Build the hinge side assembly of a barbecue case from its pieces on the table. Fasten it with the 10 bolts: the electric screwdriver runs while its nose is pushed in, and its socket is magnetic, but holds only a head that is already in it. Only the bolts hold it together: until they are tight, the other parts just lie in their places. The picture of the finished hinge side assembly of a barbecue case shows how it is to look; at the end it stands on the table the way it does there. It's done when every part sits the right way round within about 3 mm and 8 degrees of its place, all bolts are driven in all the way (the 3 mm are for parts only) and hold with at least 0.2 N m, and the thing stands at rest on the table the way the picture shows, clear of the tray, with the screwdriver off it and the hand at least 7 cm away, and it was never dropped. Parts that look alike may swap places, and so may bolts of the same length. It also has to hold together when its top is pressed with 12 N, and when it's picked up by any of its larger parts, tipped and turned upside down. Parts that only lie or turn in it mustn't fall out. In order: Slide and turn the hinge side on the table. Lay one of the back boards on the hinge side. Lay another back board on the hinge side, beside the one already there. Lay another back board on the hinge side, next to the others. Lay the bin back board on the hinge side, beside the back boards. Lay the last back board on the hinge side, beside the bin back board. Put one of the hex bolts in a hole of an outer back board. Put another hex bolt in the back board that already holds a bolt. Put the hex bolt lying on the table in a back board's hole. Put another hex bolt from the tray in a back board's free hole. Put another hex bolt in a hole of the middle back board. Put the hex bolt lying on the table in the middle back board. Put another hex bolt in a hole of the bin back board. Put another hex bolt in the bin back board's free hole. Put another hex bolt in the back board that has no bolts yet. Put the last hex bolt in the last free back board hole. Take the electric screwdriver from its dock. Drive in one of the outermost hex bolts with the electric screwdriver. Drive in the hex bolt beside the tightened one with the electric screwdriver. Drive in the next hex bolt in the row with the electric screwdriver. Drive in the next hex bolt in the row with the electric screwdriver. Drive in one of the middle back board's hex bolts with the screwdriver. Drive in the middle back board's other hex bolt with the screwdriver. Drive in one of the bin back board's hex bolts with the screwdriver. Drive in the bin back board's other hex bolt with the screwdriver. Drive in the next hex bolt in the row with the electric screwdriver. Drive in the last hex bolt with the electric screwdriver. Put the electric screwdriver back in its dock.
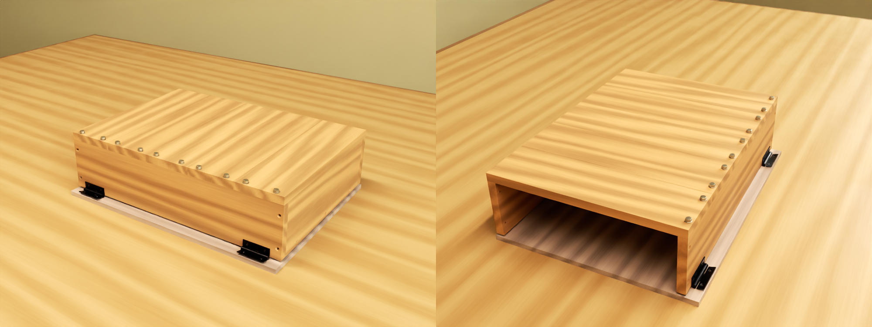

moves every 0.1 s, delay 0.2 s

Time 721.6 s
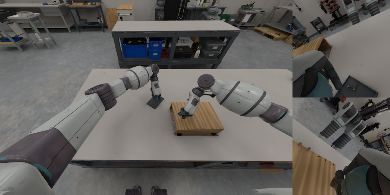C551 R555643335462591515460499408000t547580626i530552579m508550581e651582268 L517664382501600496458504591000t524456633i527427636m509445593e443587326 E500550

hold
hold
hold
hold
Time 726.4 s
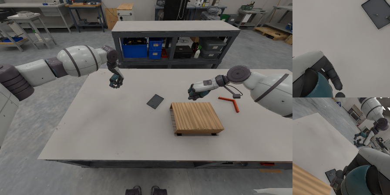C551 R574621356488597520402485513000t547580626i530552579m508550581e664563250 L433631385465577447466436431000t524456633i527427636m509445593e372555310 E500550

R505495506498511500500 L479492501506482505500e486492490
R506493507498511500500 L479491501506482504500
R505493507498510500500 L479491502506482504500
R505494506498510500500 L480493500505482504500
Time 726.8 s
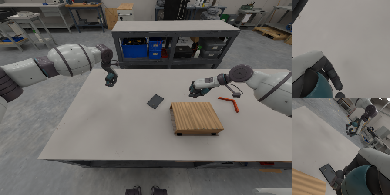C551 R576619359490598519406485529000t547580626i530552579m508550581e665560249 L425628386474579445490441420000t524456633i527427636m509445593e366552306 E500550

R505493506498511500500 L480493500506482505500
R506493507498511500500 L480492501506482505500
R506493507498511500500 L480492501506482504500e489492491
R506494506498511500500 L480492500506482504500
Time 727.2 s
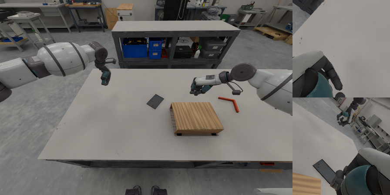C551 R578616362493598516411486543000t547580626i530552579m508550581e665559249 L417625386483583446515448416000t524456633i527427636m509445593e362551302 E500550

R505494506498511500500 L480492499507482504500
R505493507498510500500 L479492499507482504500
R505493507498510500500 L480492500507482504500
R506494507498511500500 L480493500507482505500
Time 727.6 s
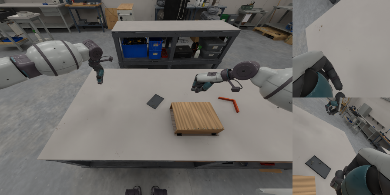C551 R580613364495599514419488557000t547580626i530552579m508550581e666557249 L410621386492587451539457418000t524456633i527427636m509445593e357548298 E500550

R505494506498511500500 L481493500507482505500
R505494506498511500500 L481493499507483504500
R506493507498511500500 L481492499507483504500e493495492
R506493507498511500500 L481492499507483504500
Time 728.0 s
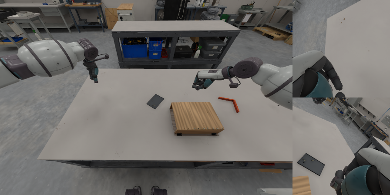C551 R583611366497599511428490569000t547580626i530552579m508550581e666557249 L402619386499591459561468427000t524456633i527427636m509445593e354547294 E500550

R505493507498511500500 L482492499507482504500
R505495507497511500500 L482493499508482505500
R505494507497511500500 L482492499508483505500
R505493507498510500500 L483492499508483505500
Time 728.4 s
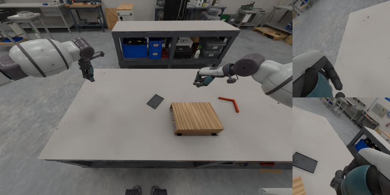C551 R585608369498600508440492580000t547580626i530552579m508550581e665557250 L394616386503595469579479443000t524456633i527427636m509445593e351546291 E500550

R505493506498510499500 L482493499508483504500
R506493506498511499500e499497505 L482493499508483505500e497497496
R506494507498511500500 L483493499508483505500
R506493507498511500500 L484493499509483505500
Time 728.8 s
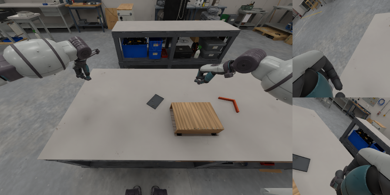C551 R587606372499600504453496588000t547580626i530552579m508550581e665557253 L387613386503598482592490462000t524456633i527427636m509445593e349546288 E500550

R506495506498510500500 L484495499509484505500
R505494506498510500500 L484494499508484505500
R505494506498509500500 L485494499507485504500
R503495505498507499500 L489495499506489504500
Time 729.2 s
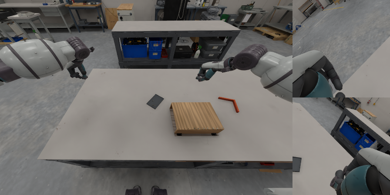C551 R590603374499600501466498594000t547580626i530552579m508550581e664557255 L380610387499600494599500484000t524456633i527427636m509445593e348546287 E500550

R502497503499505499500 L493497499504493503500
L497499499
hold
L500500500
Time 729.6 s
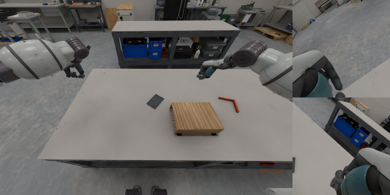C551 R591602376499600500474500596000t547580626i530552579m508550581e663557256 L377609386496600500600504496000t524456633i527427636m509445593e348547287 E500550

R500500500
hold
hold
B500499500
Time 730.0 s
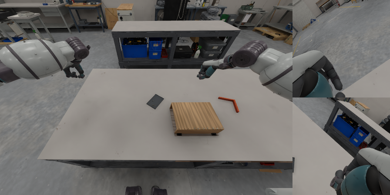C551 R591602376500600500473500596000t547580626i530552579m508550581e663557257 L376609386496600500600504495000t524456633i527427636m509445593e348547287 E500550

B500496500
B500493500
B499491500
B499488500
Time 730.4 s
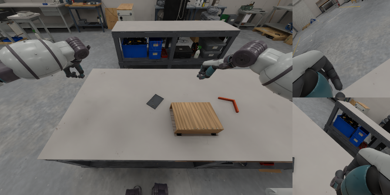C551 R591602376500600500473500596000t547580626i530552579m508550581e664557257 L377609386496600500600504495000t524456633i527427636m509445593e349547287 E500550

B499485500
B499483500
B499481500
B499478500
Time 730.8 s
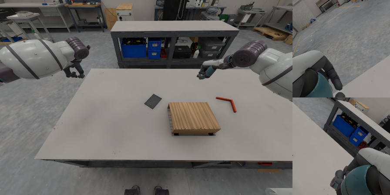C550 R591602376500600500473500596000t547580626i530552579m508550581e664557257 L377609386496600500600504495000t524456633i527427636m509445593e348547287 E500550

B499475500
B499473500
B499472500
B498470500
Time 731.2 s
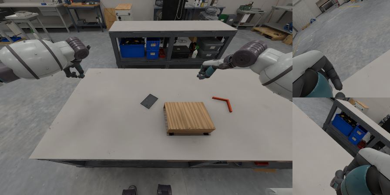C551 R591602376500600500473500596000t547580626i530552579m508550581e664557257 L377609386496600500600504495000t524456633i527427636m509445593e348547287 E500550

B498468499
B498465499
B498464500
B498462500
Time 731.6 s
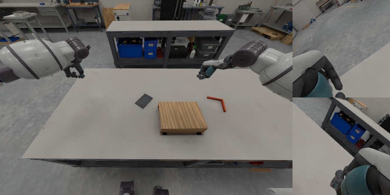C550 R591602376500600500473500596000t547580626i530552579m508550581e664557257 L377609386496600500600504495000t524456633i527427636m509445593e349547287 E500550

B498461500
B498460500
B498460500
B498459500
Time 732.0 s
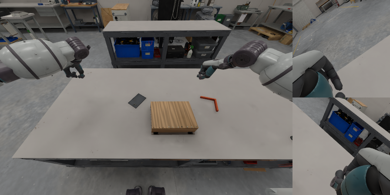C551 R591602376500600500473500596000t547580626i530552579m508550581e663557257 L377609386496600500600504495000t524456633i527427636m509445593e348547287 E500550

B498458500
B498457500
B497457499
B497457499
